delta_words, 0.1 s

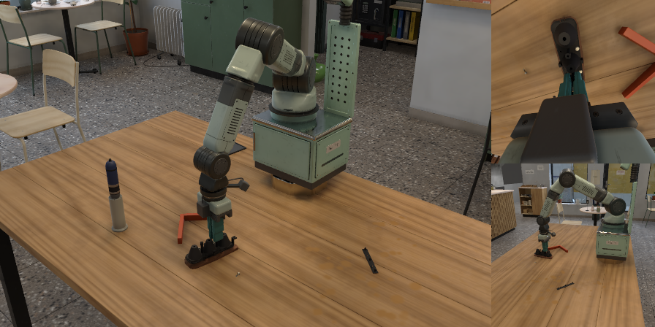R -93 822 1214, 1 100 1, -60 0 80, 8. Camera 883, -1 45 89, 100 1 0

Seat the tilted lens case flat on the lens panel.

R down 1 tipaway 0 close 8
